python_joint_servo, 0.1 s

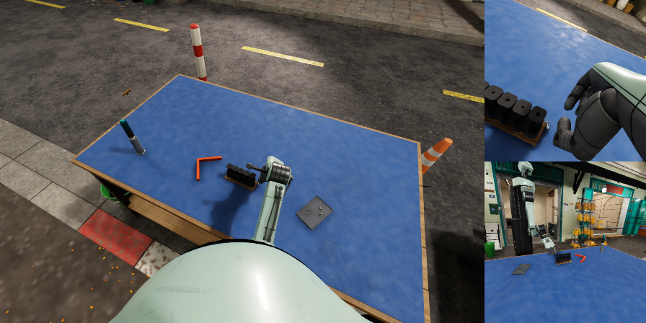R joints 22 8 104 8 -74 15, 614 -150 102, 12 26 -96, 86 -51 -3, 6, tips 22 38 129, 24 74 130, 8 52 90, -13 49 80. Torso joints 673. Base. Camera 104 -7 886, 61 -6 -79, -10 -100 0
arm.servo_j([0.391, 0.135, 1.812, 0.144, -1.292, 0.257])
arm.gripper.move(0.006)
arm.move_thumb(0.022, 0.038, 0.129)
arm.move_index(0.024, 0.074, 0.130)
arm.move_middle(0.008, 0.052, 0.090)
arm.move_ring(-0.013, 0.049, 0.080)
torso.move(0.673)
base.move(0.000, 0.000, 0.000)

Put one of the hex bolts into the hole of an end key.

arm.servo_j([0.410, 0.087, 1.704, 0.190, -1.104, 0.242])
arm.gripper.move(0.005)
